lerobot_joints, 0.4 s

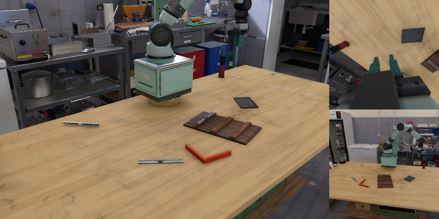R joints -55 31 22 99 -13 53 24, 154 436 287, 0 1 -100, 86 -52 -1, 30. Camera 1220 -1065 647, -69 60 -40, 66 75 0
{"j1.pos": -55.5, "j2.pos": 30.8, "j3.pos": 21.9, "j4.pos": 98.8, "j5.pos": -13.4, "j6.pos": 52.9, "j7.pos": 24.0, "grip.pos": 32}

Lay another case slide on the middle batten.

{"j1.pos": -43.4, "j2.pos": 25.0, "j3.pos": 21.6, "j4.pos": 108.7, "j5.pos": -11.5, "j6.pos": 48.4, "j7.pos": 12.5, "grip.pos": 32}
